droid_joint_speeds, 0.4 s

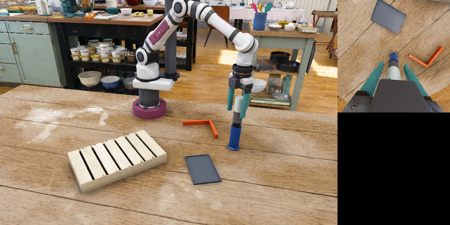R joints -61 38 78 -23 76 87, 231 409 930, 2 -2 -100, -72 -69 0, 58. Camera 1113 360 1376, -86 -20 -47, -23 97 0

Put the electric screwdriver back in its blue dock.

[0.15, -0.13, 0.03, -0.04, 0.12, -0.19, 0.28]
